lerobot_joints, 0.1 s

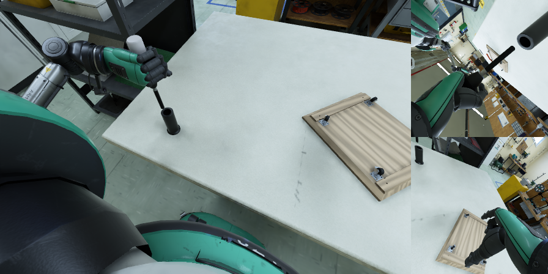R joints 76 81 -57 114 100 -66 -13, 470 -271 261, 0 0 -100, 71 70 0, 72, tips 15 -12 123, 15 105 124, 6 44 74, -10 40 66, -21 39 60. L joints -26 47 40 121 -50 65 18, 418 300 248, 91 -41 -10, 42 90 15, 0, tips 35 -63 103, 20 -37 69, 6 -36 70, -9 -32 66, -21 -31 65. Torso joints 237. Base. Head 27 52. Camera 122 34 513, 44 28 -85, 45 -89 -6
{"right_j1.pos": 76.5, "right_j2.pos": 80.5, "right_j3.pos": -56.7, "right_j4.pos": 114.1, "right_j5.pos": 99.9, "right_j6.pos": -66.1, "right_j7.pos": -12.7, "right_grip.pos": 75, "right_thumb_x.pos": 14.5, "right_thumb_y.pos": -12.3, "right_thumb_z.pos": 122.9, "right_index_x.pos": 15.1, "right_index_y.pos": 105.3, "right_index_z.pos": 123.5, "right_middle_x.pos": 6.5, "right_middle_y.pos": 43.9, "right_middle_z.pos": 74.3, "right_ring_x.pos": -9.8, "right_ring_y.pos": 40.0, "right_ring_z.pos": 65.8, "right_little_x.pos": -21.2, "right_little_y.pos": 39.1, "right_little_z.pos": 59.9, "left_j1.pos": -26.3, "left_j2.pos": 47.1, "left_j3.pos": 39.6, "left_j4.pos": 121.1, "left_j5.pos": -49.8, "left_j6.pos": 65.1, "left_j7.pos": 17.8, "left_grip.pos": 0, "left_thumb_x.pos": 34.9, "left_thumb_y.pos": -63.1, "left_thumb_z.pos": 102.8, "left_index_x.pos": 19.8, "left_index_y.pos": -36.7, "left_index_z.pos": 69.1, "left_middle_x.pos": 5.6, "left_middle_y.pos": -36.0, "left_middle_z.pos": 69.5, "left_ring_x.pos": -9.1, "left_ring_y.pos": -32.1, "left_ring_z.pos": 66.1, "left_little_x.pos": -20.9, "left_little_y.pos": -30.8, "left_little_z.pos": 64.6, "t1.pos": 237.1, "forward.pos": 0.0, "left.pos": 0.0, "turn_left.pos": 0.0, "pan.pos": 26.9, "tilt.pos": 52.0}

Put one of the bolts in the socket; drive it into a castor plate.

{"right_j1.pos": 76.5, "right_j2.pos": 80.6, "right_j3.pos": -56.7, "right_j4.pos": 114.1, "right_j5.pos": 99.9, "right_j6.pos": -66.1, "right_j7.pos": -12.7, "right_grip.pos": 75, "right_thumb_x.pos": 14.6, "right_thumb_y.pos": -12.4, "right_thumb_z.pos": 123.0, "right_index_x.pos": 15.1, "right_index_y.pos": 105.3, "right_index_z.pos": 123.5, "right_middle_x.pos": 6.5, "right_middle_y.pos": 43.4, "right_middle_z.pos": 74.1, "right_ring_x.pos": -9.9, "right_ring_y.pos": 40.3, "right_ring_z.pos": 65.5, "right_little_x.pos": -21.1, "right_little_y.pos": 39.1, "right_little_z.pos": 59.9, "left_j1.pos": -26.4, "left_j2.pos": 47.3, "left_j3.pos": 39.7, "left_j4.pos": 121.2, "left_j5.pos": -49.9, "left_j6.pos": 65.0, "left_j7.pos": 18.1, "left_grip.pos": 0, "left_thumb_x.pos": 34.5, "left_thumb_y.pos": -65.6, "left_thumb_z.pos": 102.3, "left_index_x.pos": 20.9, "left_index_y.pos": -46.5, "left_index_z.pos": 56.0, "left_middle_x.pos": 6.3, "left_middle_y.pos": -42.9, "left_middle_z.pos": 55.4, "left_ring_x.pos": -10.2, "left_ring_y.pos": -39.8, "left_ring_z.pos": 49.8, "left_little_x.pos": -21.5, "left_little_y.pos": -39.1, "left_little_z.pos": 45.3, "t1.pos": 237.2, "forward.pos": 0.0, "left.pos": 0.0, "turn_left.pos": 0.0, "pan.pos": 26.9, "tilt.pos": 52.0}
